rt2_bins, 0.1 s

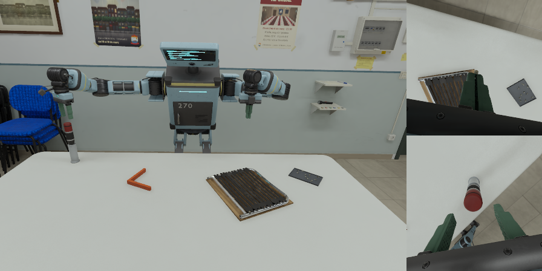R 440 -656 268, 0 0 -100, -59 -81 0, 64. L 438 299 276, 0 0 -100, 0 100 0, 2. Base. Camera 1632 8 654, -92 4 -38, 3 100 2

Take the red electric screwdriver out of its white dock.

0 129 127 119 128 128 128 107 128 128 128 128 128 128 255 128 128 128
